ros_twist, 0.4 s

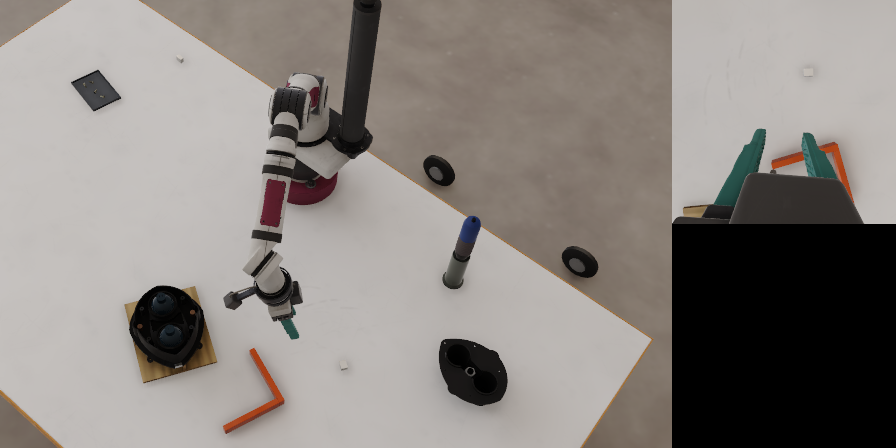R 373 282 145, -18 15 -97, 67 74 -1, 39. Camera 989 764 1655, -47 -31 -83, -63 78 6

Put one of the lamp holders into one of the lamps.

twist: {linear: {x: -0.072, y: 0.161, z: -0.118}, angular: {x: 0.11, y: 0.12, z: 0.18}}
gripper: {position: 0.038}
